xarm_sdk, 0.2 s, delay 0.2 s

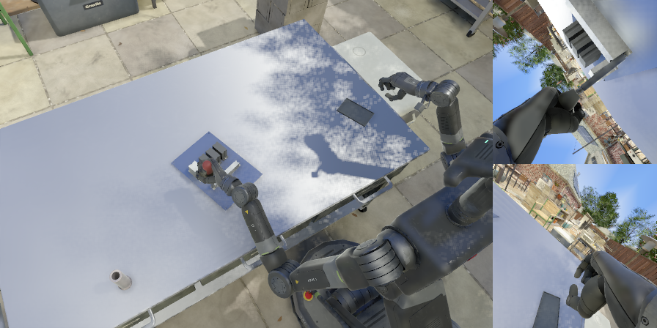R 517 -292 256, 41 10 -91, 88 23 42, 5, tips 17 32 106, 18 62 108, 6 44 74, -10 41 66, -21 39 60. L 610 485 149, 50 85 -16, -85 52 8, 0, tips 35 -63 103, 20 -36 69, 6 -35 69, -9 -31 65, -22 -30 62. Base. Camera 28 654 1244, 41 -28 -87, -50 -86 4
right.set_servo_cartesian([516.6, -291.8, 256.2, 155.0, 0.2, 104.7])
right.set_gripper_position(48)
right.move_thumb(17.4, 32.3, 106.5)
right.move_index(17.8, 61.9, 108.0)
right.move_middle(6.5, 43.7, 73.8)
right.move_ring(-9.8, 40.6, 65.7)
right.move_little(-21.5, 38.8, 59.8)
left.set_servo_cartesian([609.9, 484.5, 148.6, 153.6, 79.9, -147.4])
left.set_gripper_position(0)
left.move_thumb(35.0, -63.1, 103.0)
left.move_index(19.8, -36.3, 69.2)
left.move_middle(5.6, -34.9, 68.9)
left.move_ring(-9.0, -31.0, 64.6)
left.move_little(-21.8, -30.0, 62.3)
base.move(0.0, 0.0, 0.0)

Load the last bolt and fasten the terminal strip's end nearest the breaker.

right.set_servo_cartesian([517.1, -291.5, 256.0, 155.0, 0.2, 104.7])
right.set_gripper_position(44)
right.move_thumb(17.3, 32.3, 106.5)
right.move_index(17.5, 61.7, 107.8)
right.move_middle(6.5, 43.8, 73.8)
right.move_ring(-9.9, 41.0, 65.5)
right.move_little(-20.9, 39.6, 59.3)
left.set_servo_cartesian([610.2, 484.7, 142.4, 152.4, 80.0, -148.4])
left.move_thumb(34.0, -65.3, 102.2)
left.move_index(20.0, -43.3, 56.2)
left.move_middle(5.2, -46.9, 59.9)
left.move_ring(-10.4, -42.0, 55.6)
left.move_little(-22.1, -40.8, 47.1)
base.move(0.0, -0.1, 0.0)
